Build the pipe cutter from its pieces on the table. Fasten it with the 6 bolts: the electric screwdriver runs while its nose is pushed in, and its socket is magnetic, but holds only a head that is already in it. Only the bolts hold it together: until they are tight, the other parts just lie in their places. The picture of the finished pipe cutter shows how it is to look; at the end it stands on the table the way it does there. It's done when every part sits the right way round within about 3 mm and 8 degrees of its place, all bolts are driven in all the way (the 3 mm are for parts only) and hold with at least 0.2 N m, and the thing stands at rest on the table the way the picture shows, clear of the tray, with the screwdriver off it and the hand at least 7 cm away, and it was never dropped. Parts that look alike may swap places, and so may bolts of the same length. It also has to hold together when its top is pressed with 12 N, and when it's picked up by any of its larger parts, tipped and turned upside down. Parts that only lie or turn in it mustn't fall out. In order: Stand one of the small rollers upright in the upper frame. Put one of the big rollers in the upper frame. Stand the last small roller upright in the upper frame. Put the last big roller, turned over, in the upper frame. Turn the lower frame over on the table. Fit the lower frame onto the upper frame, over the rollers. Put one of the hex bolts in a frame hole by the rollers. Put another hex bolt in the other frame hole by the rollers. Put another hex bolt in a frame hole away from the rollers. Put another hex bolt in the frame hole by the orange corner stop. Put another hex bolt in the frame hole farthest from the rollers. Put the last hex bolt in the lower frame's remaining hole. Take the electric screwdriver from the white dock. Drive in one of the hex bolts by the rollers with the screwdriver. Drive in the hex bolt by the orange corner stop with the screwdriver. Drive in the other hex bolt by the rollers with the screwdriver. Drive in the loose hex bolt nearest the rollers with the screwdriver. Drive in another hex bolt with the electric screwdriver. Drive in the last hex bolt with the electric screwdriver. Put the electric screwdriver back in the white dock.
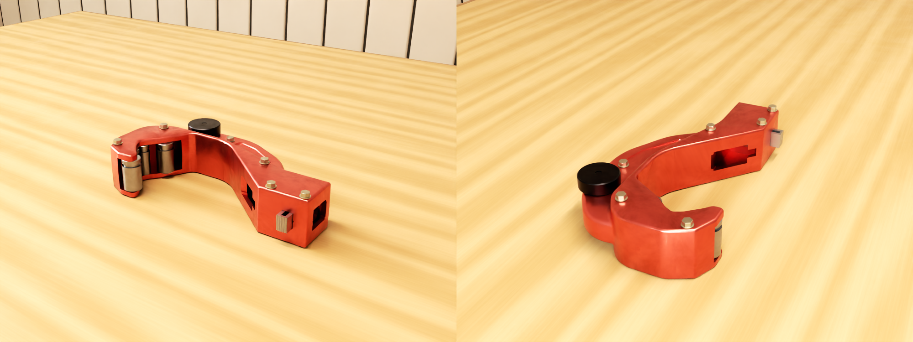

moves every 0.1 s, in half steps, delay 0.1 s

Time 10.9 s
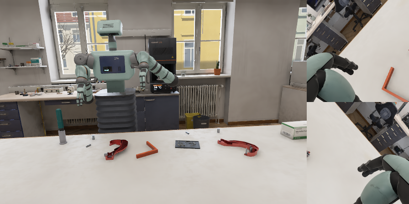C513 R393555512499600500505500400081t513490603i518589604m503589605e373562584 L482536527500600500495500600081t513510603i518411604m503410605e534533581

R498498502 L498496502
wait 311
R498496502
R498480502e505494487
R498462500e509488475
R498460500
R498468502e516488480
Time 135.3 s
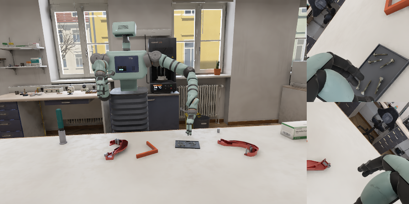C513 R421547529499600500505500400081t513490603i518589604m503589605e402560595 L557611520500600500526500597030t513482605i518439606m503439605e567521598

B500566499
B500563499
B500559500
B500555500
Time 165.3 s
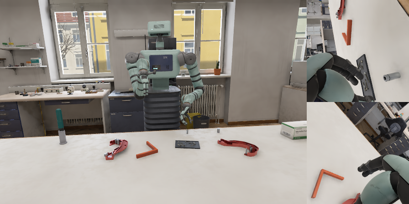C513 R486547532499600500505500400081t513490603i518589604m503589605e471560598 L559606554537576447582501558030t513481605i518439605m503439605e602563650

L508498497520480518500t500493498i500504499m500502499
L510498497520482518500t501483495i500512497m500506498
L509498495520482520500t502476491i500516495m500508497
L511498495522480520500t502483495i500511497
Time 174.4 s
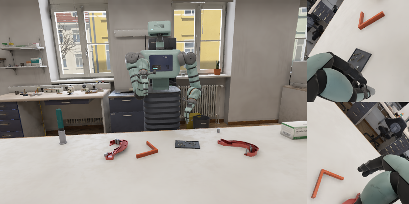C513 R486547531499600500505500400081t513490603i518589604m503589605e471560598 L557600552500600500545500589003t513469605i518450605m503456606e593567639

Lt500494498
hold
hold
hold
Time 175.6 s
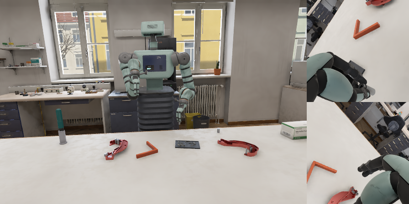C513 R470547531499600500504500400081t513490603i518589604m503589605e457560597 L540600551500600500545500589003t513468604i518450605m503456606e579567638

B500444500
B500439500
B500435500
Lt501495498 B499432500
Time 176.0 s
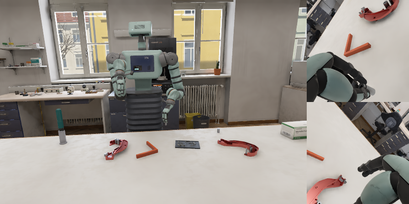C513 R445547530499600500505500400081t513490603i518589604m503589605e433560596 L515600550500600500545500589003t513468604i518450605m503456606e555567637

B499430500
L498496502 B500430500
Li499505498 B500431500
B500432500
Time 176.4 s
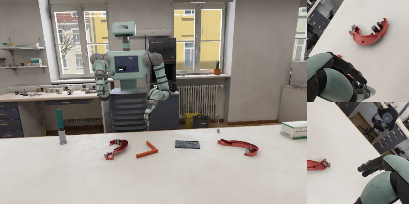C513 R413547528499600500505500400081t513490603i518589604m503589605e403560595 L484600549500600500545500589003t513469604i518450605m503456606e525567636

B500434500
Li500505499 B500437500
B500442500
B500447500
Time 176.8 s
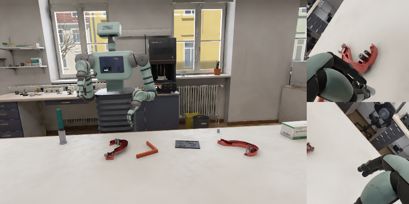C513 R385547527500600500505500400081t513490603i518589604m503589605e373560594 L455600547500600500545500589003t513469604i517450605m503456605e496567634

B500452500
B500458500
B500466500
B500474500
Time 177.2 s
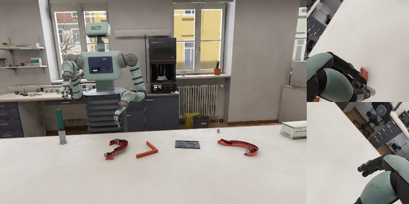C513 R364547526500600500505500400081t513490603i518589604m503589605e352560593 L435600546500600500545500589003t513469604i518450606m503456605e474567633

B500482500
B500490500
hold
hold
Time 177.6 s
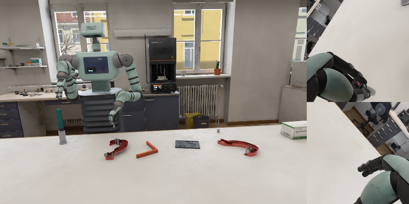C513 R358547526500600500505500400081t513490603i518589604m503589605e344560592 L428600546500600500545500589003t513469604i518450606m503456605e466567633

hold
hold
hold
Lt500495499
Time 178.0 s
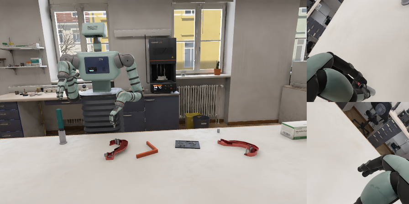C513 R359547526499600500505500400081t513490603i518589604m503589605e343560592 L429600546500600500545500589003t513469604i518450606m503456605e466567633

hold
hold
hold
hold
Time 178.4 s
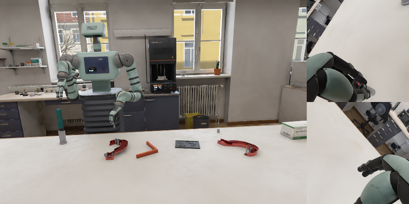C513 R359547526499600500505500400081t513490603i518589604m503589605e343560592 L429600546500600500545500589003t513469605i518451605m503456605e466567633

hold
hold
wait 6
Lm501500500
hold
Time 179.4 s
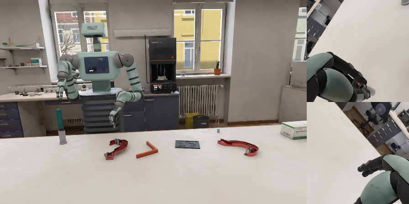C513 R359547526499600500505500400081t513490603i518589604m503589605e343560592 L429600546500600500545500589003t513469605i518451605m503456605e466567633

Lt501494498
hold
hold
hold
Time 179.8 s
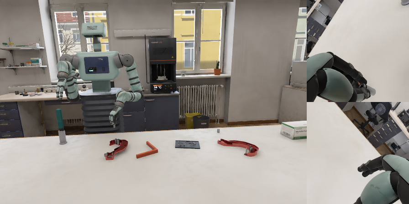C513 R359547526499600500505500400081t513490603i518589604m503589605e343560592 L429600546500600500545500589003t513469604i518450606m504456606e466567633

hold
hold
L500498496
L501504474500496500500t501495499
L502508449500494500500
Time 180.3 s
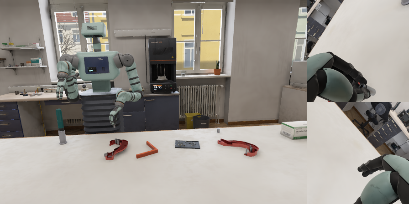C513 R359547526499600500505500400081t513490603i518589604m503589605e343560592 L429600545500600500545500589003t513469604i518450606m504456606e466567633

L503510423500492500500
L505510407498490498500
L506512411498490498500
L504516429498492500500
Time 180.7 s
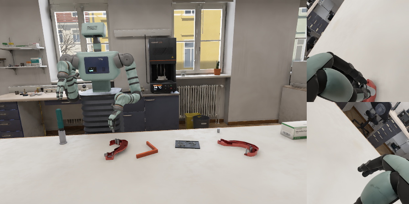C513 R359547526499600500505500400081t513490603i518589604m503589605e343560592 L430603529500600500540500592003t513469605i518450606m504456606e463566619

L502518462
L501516490498498498500
L500508502
L500500502
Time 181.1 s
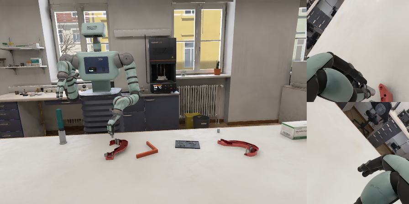C513 R359547526499600500505500400081t513490603i518589604m503589605e344560592 L431608519500600500536500593003t513469605i518450606m504456606e461565610

L500498500500500500500
hold
hold
hold
